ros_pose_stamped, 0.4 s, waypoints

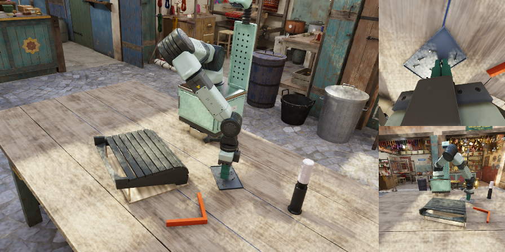R 242 310 28, 0 0 -100, 89 45 0, 6. Camera 998 838 713, -63 -62 -47, -71 70 5
pose: {position: {x: 0.2421, y: 0.3105, z: 0.0275}, orientation: {x: 0.525, y: 0.851, z: 0.000, w: 0.000}}
gripper: {position: 0.0062}

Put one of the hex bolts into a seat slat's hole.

pose: {position: {x: 0.2385, y: 0.3098, z: 0.0246}, orientation: {x: 0.356, y: 0.934, z: 0.000, w: 0.000}}
gripper: {position: 0.0035}
